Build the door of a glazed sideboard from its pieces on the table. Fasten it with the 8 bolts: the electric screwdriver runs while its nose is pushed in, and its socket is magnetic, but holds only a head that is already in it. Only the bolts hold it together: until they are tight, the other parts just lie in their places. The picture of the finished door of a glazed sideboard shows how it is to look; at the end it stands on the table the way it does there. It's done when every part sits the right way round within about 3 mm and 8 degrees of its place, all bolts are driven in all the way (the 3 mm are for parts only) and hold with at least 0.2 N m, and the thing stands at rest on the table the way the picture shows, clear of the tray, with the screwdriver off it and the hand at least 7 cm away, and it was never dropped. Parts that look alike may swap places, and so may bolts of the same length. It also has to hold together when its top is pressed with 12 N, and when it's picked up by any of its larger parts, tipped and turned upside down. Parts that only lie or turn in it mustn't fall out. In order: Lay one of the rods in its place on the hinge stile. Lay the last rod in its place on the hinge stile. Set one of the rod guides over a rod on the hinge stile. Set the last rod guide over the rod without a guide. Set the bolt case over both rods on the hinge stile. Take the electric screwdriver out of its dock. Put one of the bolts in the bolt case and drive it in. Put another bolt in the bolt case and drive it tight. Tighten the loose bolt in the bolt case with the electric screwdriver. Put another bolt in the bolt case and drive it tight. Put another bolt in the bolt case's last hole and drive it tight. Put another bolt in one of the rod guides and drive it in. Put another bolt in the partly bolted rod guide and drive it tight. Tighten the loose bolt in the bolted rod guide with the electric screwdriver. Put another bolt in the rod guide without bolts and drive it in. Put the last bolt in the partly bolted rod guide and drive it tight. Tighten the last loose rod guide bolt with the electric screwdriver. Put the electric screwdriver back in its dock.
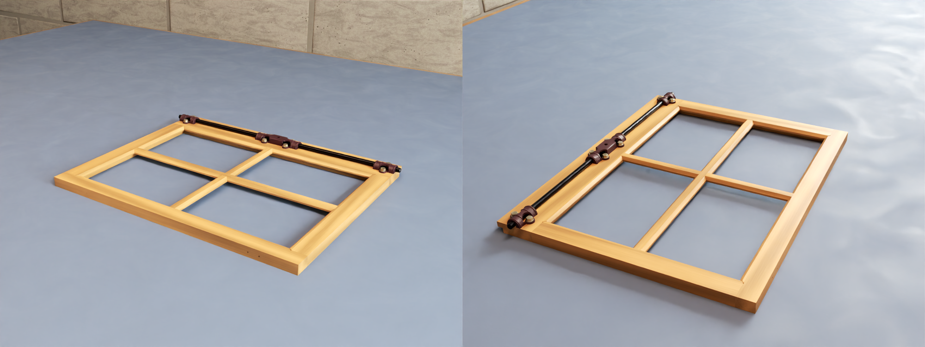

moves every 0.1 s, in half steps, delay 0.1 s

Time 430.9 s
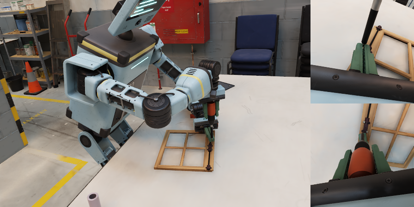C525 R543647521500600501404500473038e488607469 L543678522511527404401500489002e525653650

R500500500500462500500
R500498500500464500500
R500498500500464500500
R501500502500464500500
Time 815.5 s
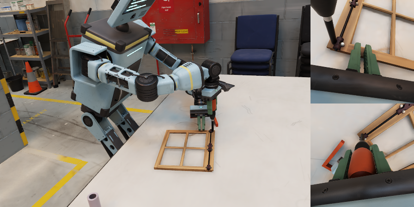C525 R550658553500600500442499419038e478607525 L536684556488556418401500514008e526643675

hold
hold
hold
hold
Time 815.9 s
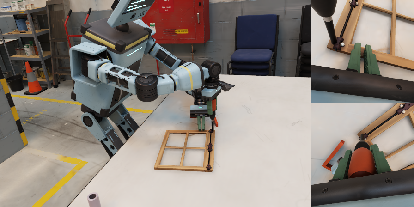C525 R550658553500600500442499419038e478607525 L536684556488556418401500514008e526643675

R502510499
hold
hold
hold
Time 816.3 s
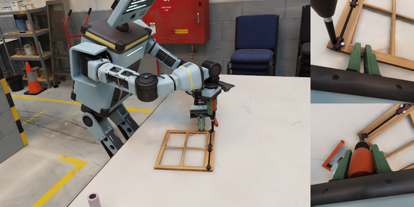C525 R550658553500600500442499419038e478607525 L536684556488556418401500514008e526643675

hold
hold
hold
R502510499
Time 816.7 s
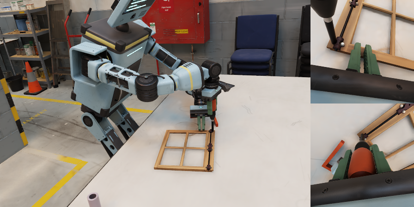C525 R550659553500600500442499419038e478607525 L536684556488556418401500514008e526643675

hold
hold
hold
hold
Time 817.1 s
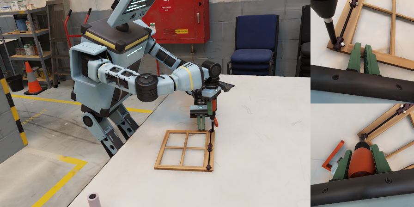C525 R550659553500600500442499419038e478607525 L536684556488556418401500514008e526643675

hold
R500510500
hold
R502510499
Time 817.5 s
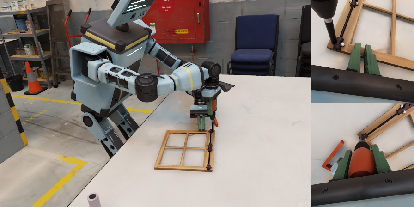C525 R550659553500600500443500418038e478607525 L536684556488556418401500514008e526643675

R502508499
hold
hold
hold
hold
R502510499
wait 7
R502506499
R502504499
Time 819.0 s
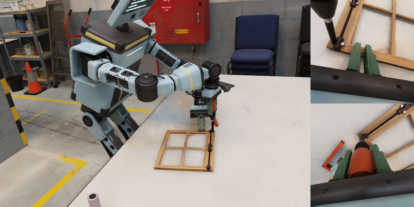C525 R550659553500600500442499419038e478607525 L536684556488556418401500514008e526643675

R502500501
R501498502
R500496500
R500490500
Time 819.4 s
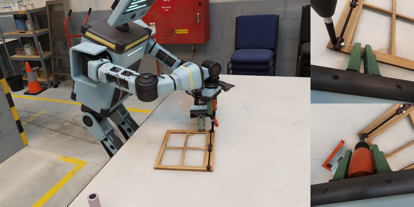C525 R550658553500600499442499419038e478607525 L536684555488556418401500514008e526643676

R500486500
R500484500
R496492501
R494494502
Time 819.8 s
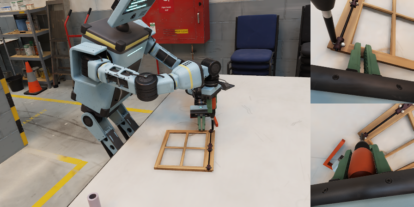C525 R549656553500600500442500419038e478606525 L536684556488556418401500514008e526643676

R492496502
R492498502
R490500503
R490502501
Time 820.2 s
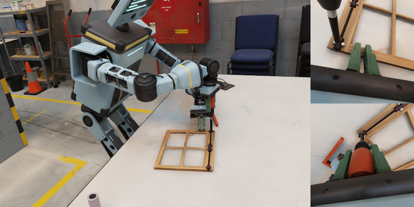C525 R547655554500600500442500419038e477606523 L536684556488556418401500514008e526643676

R490502501
R490502501
hold
R498498501
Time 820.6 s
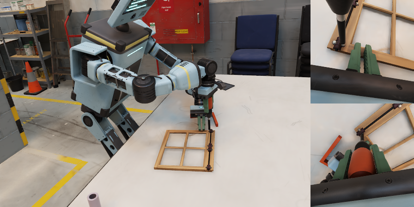C525 R545656554500600500442500419038e475607522 L536684556488556418401500514008e526643676

hold
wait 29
R502500499
R502504499
R502506499
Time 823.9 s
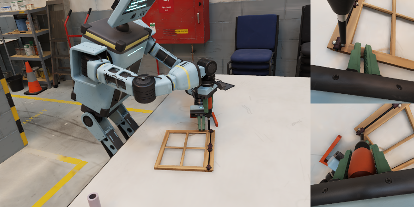C525 R545656554500600500442500419038e475607522 L536684556488556418401500514008e526643675

R502504499
R502502499
R502502499
R501502498
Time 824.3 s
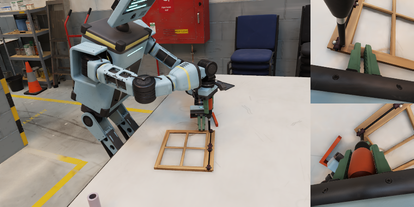C525 R546657554500600500442500419038e475608522 L536684556488556418401500514008e526643676

hold
hold
hold
hold
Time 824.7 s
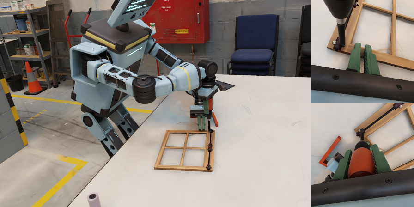C525 R546657554500600500442500419038e475608522 L536684556488556418401500514008e526643675

hold
hold
hold
hold
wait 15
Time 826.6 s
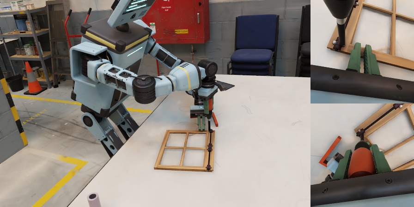C525 R546657554500600500442500419038e475608522 L536684556488556418401500514008e526643675

hold
hold
hold
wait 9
R500504500
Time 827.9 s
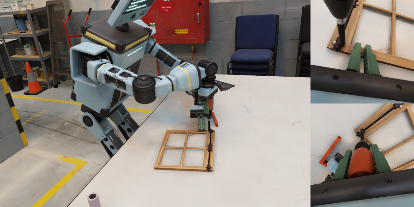C525 R546657554500600500442500419038e475608522 L536684556488556418401500514008e526643675

R500506500
R500510500
hold
hold
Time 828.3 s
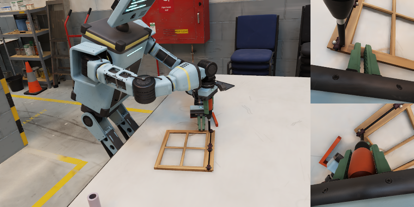C525 R546658554500600500442500419038e475608522 L536684556488556418401500514008e526643675

R502508499
hold
R502508499
hold
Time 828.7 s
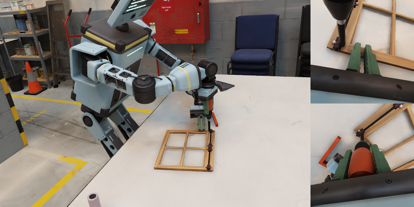C525 R546658554500600500442499419038e476608522 L536684556488556418401500514008e526643675

hold
R502508499
hold
R502508499
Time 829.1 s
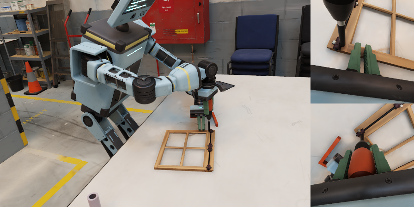C525 R546658554500600500442500419038e476608522 L536684556488556418401500514008e526643675

hold
hold
R502510499
hold
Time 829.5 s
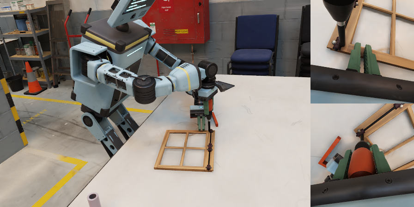C525 R546658554499600500442499419038e476608523 L536684556488556418401500514008e526643675

hold
hold
hold
hold
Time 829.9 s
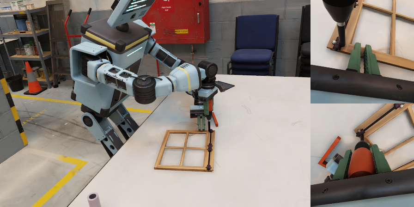C525 R546659554499600500442499419038e476608523 L536684556488556418401500514008e526643675

hold
R501510498
hold
hold
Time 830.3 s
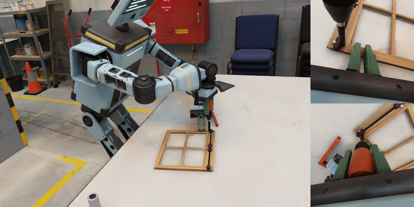C525 R546659554500600500442500418038e475608522 L536684556488556418401500514008e526643675

R502508499
hold
hold
hold
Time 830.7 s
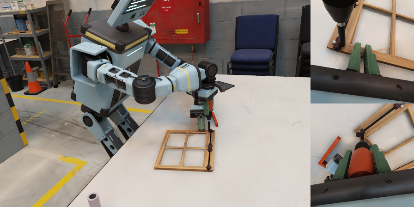C525 R546659554500600500442499419038e475608522 L536684556488556418401500514008e526643675

R502510499
hold
hold
hold
hold
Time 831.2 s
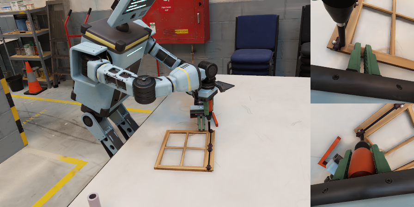C525 R546659554500600500442499419038e476608523 L536684556488556418401500514008e526643675

hold
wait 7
Re496514501
hold
R500506500
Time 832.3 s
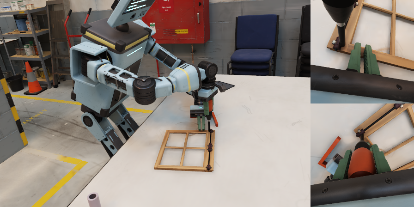C525 R546659554500600499442499419038e475610523 L536684556488556418401500514008e526643675

R500502500
R502498499
R502496499
R502494499
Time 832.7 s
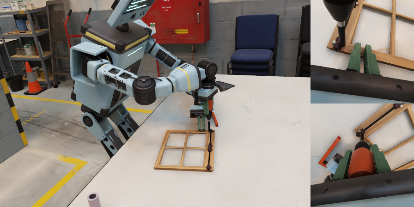C525 R546658554500600500442499419038e475609523 L536684556488556418401500514008e526643676

R502488499
R502484499
R502484499
R499490498
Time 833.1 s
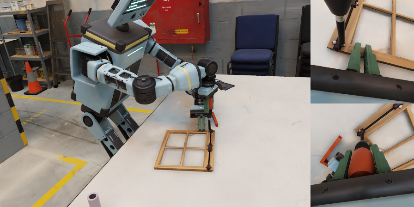C525 R546656554500600500442500419038e476608522 L536684556488556418401500514008e526643675

R499490498
R500490500
R500488500
R500488500
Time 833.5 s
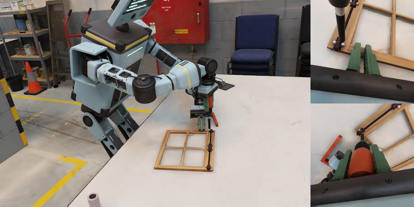C525 R546654554500600500442500419038e476607522 L536684556488556418401500514008e526643675

R502490499
hold
hold
hold
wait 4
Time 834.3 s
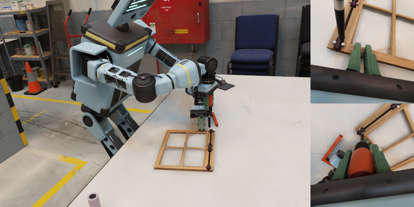C525 R546652553500600500442500419038e476606522 L536684556488556418401500514008e526643675

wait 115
R500494500 L499508502
R499482498 L499498502
R492472492500496500500 L499486504504502499500
R467470470500488500500 L503470510
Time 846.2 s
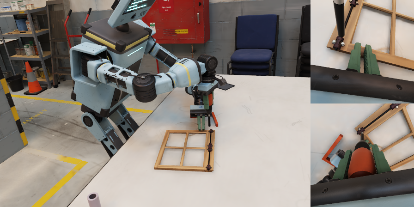C525 R545649553500600500443500418038e475605521 L536682556488557419401500514008e527642676

R442474448500480500500 L503464526504500499500
R428480433500474500500 L504470559512500499500
R423486430501472502500 L505478586518500497500
R423490430501472502500 L505484602522500498500
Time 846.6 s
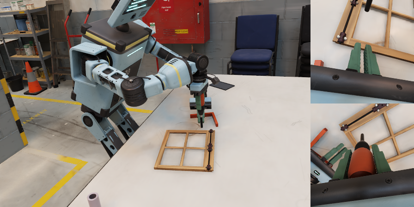C525 R531645539501600499459500409038e461604508 L537676568489564424401500514008e531638686

R424494428501472502500 L507486610526500497500
R424494421501472502500 L510490611528500496500
R426494419501472502500 L509494609528500496500
R427494423500472500500 L509494608528502496500
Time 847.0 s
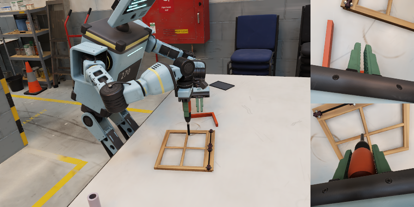C525 R514644522500600500480500402038e442603497 L539673592492578438401500514008e535631703

R425494425500472500500 L508494606529502498500e507456562
R423492424501472502500 L505494609527500499500
R423490424501472502500 L501490610526500497500
R424490426500472500500 L499488610528500496500
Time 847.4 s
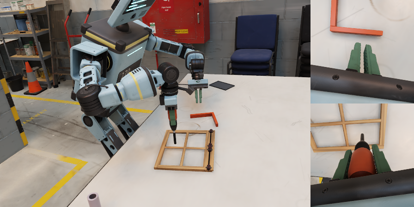C525 R497642505500600500501500400038e422600491 L540671616494589455401500514008e535622718

R426488427500472500500 L500488612528500496500
R427488429500472500500 L501488616529502498500
R425490431500472500500 L503486615529502498500
R427490429500472500500 L504484611528500496500
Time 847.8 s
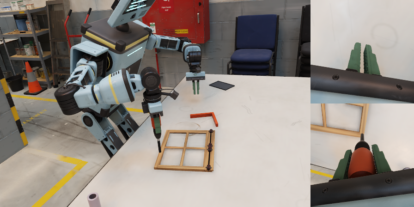C525 R481640489501600500523500403038e404596491 L541668641496597474401500514008e531614732

R428488428498472501500 L502484605526500497500e479458551
R428488428499472502500 L504486598524500497500
R426488427501470502500 L506490590522500498500
R423486424500470500500 L506490573518500499500
